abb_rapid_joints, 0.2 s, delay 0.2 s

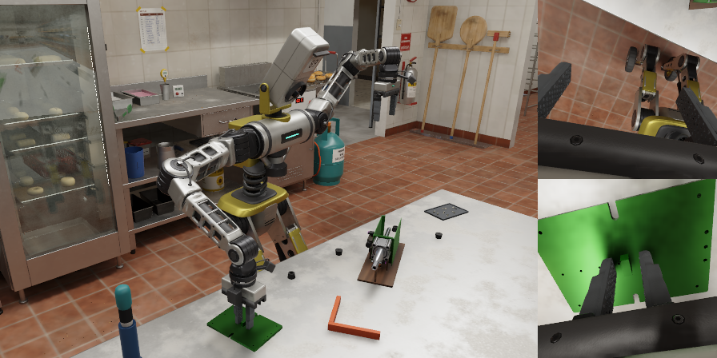R joints 96 83 -123 85 -87 64 89, 364 -531 20, -1 0 -100, 100 4 -1, 26. L joints -2 130 32 109 138 -99 36, 310 293 409, 0 0 -100, 0 -100 0, 110. Torso joints 366. Base. Camera 1068 -1264 798, -60 72 -35, 77 64 -1
T_ROB_R: MoveAbsJ [96.1,82.6,-122.6,84.8,-86.8,63.8,89.3], vmax, fine, tool0;
T_ROB_R: g_MoveTo 25.6;
T_ROB_L: MoveAbsJ [-1.7,129.5,32.5,108.8,137.6,-99.1,35.6], vmax, fine, tool0;
T_ROB_L: g_MoveTo 110.0;
Set_torso [366.5];
Set_base [0.0,0.0,0.0];

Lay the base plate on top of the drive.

T_ROB_R: MoveAbsJ [96.1,82.5,-122.5,84.8,-86.8,63.9,89.3], vmax, fine, tool0;
T_ROB_R: g_MoveTo 0.0;
